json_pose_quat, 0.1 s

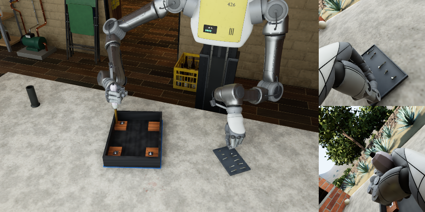R 574 -309 203, 17 99 2, 98 -17 4, 0, tips 23 65 114, 22 44 70, 6 43 70, -11 39 64. L 560 150 30, 2 -5 -100, -89 -45 0, 0, tips 19 -44 122, 20 -56 123, 7 -48 70, -11 -45 63. Base. Camera 1455 126 863, -77 -25 -59, -32 95 0
{"right": {"position": [0.574, -0.309, 0.203], "rotation": [0.449, -0.526, -0.463, -0.555], "gripper": 0.000, "thumb": [0.023, 0.065, 0.114], "index": [0.022, 0.044, 0.070], "middle": [0.006, 0.043, 0.070], "ring": [-0.011, 0.039, 0.064]}, "left": {"position": [0.560, 0.150, 0.030], "rotation": [0.013, 0.852, -0.524, 0.022], "gripper": 0.000, "thumb": [0.019, -0.044, 0.122], "index": [0.020, -0.056, 0.123], "middle": [0.007, -0.048, 0.070], "ring": [-0.011, -0.045, 0.063]}, "base": [0.000, 0.000, 0.000]}

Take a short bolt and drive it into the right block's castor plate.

{"right": {"position": [0.574, -0.310, 0.198], "rotation": [0.454, -0.523, -0.457, -0.558], "thumb": [0.024, 0.069, 0.112], "index": [0.022, 0.050, 0.062], "middle": [0.006, 0.050, 0.064], "ring": [-0.011, 0.046, 0.057]}, "left": {"position": [0.560, 0.149, 0.030], "thumb": [0.019, -0.048, 0.120], "index": [0.020, -0.053, 0.121], "middle": [0.007, -0.048, 0.069]}}
